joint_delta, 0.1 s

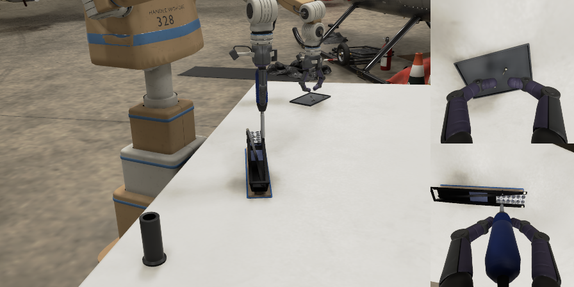R joints 108 4 -129 53 -71 34 22, 512 -215 179, 0 -4 -100, -45 89 -3, 25, tips 0 -21 145, 0 20 145. L joints 85 38 -108 64 -68 5 2, 452 388 31, 0 0 -100, 44 90 0, 17, tips 0 17 130, 0 -16 131. Torso joints 495. Base. Camera 1042 -1380 558, -47 80 -37, 87 49 -6

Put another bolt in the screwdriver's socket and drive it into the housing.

R421496668372364365367485t500527488i500460478 L493496498492506501497499t500500500i500500500 T505
